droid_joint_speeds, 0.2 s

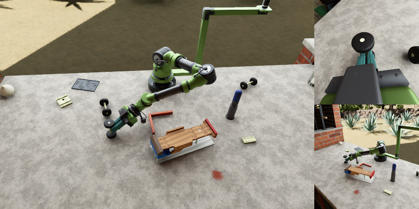R joints -42 78 -71 133 -15 -26 112, 352 -273 805, 35 -79 -50, -91 -41 0, 9. Camera 1060 -115 1685, -70 6 -71, 7 100 1

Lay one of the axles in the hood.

[0.00, -0.25, -0.10, 0.03, -0.16, 0.10, -0.07, 1.00]
